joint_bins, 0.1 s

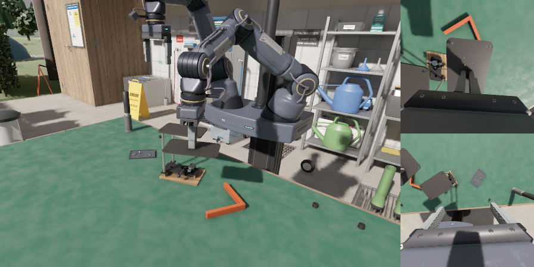R joints -14 15 -1 84 -19 86 15, 447 -212 421, -1 0 -100, 0 -100 0, 110. L joints -45 70 -67 71 43 70 108, 573 93 211, 0 0 -100, 86 51 0, 8. Torso joints 564. Base. Camera 1045 529 501, -70 -61 -37, -66 75 3

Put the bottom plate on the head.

128 128 128 128 128 128 128 255 120 129 129 125 128 131 132 0 128 128 128 128
